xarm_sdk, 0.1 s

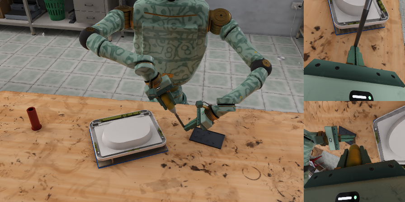R 514 33 200, 0 50 -87, 26 -84 -48, 33. L 512 118 74, 0 -72 -69, -100 0 -1, 2. Base. Camera 1470 75 937, -79 -10 -60, -12 99 0
right.set_servo_cartesian([513.8, 33.3, 199.7, -151.0, -7.5, 13.2])
right.set_gripper_position(255)
left.set_servo_cartesian([511.9, 117.5, 74.2, -179.6, -46.1, -90.2])
left.set_gripper_position(14)
base.move(0.0, 0.0, 0.0)

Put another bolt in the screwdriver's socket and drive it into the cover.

right.set_servo_cartesian([513.4, 33.0, 200.2, -150.9, -7.4, 13.1])
right.set_gripper_position(0)
left.set_servo_cartesian([512.1, 115.8, 77.0, -179.4, -46.6, -90.3])
left.set_gripper_position(0)
base.move(0.0, 0.1, 0.0)
